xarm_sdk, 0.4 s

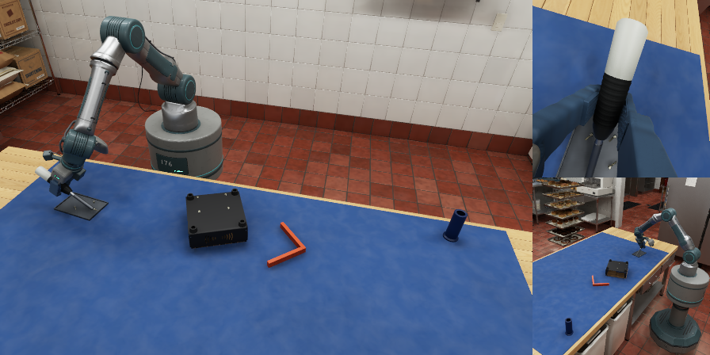R 576 -191 68, -11 -56 -82, -99 10 6, 26. Base. Camera 1429 695 884, -79 -17 -59, -23 97 3
arm.set_servo_cartesian([576.0, -190.6, 68.1, 175.5, -34.9, -93.3])
arm.set_gripper_position(247)
base.move(0.0, 0.0, 0.0)

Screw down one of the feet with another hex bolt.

arm.set_servo_cartesian([575.3, -186.3, 68.9, 175.7, -35.3, -93.9])
arm.set_gripper_position(0)
base.move(0.0, -0.1, 0.0)
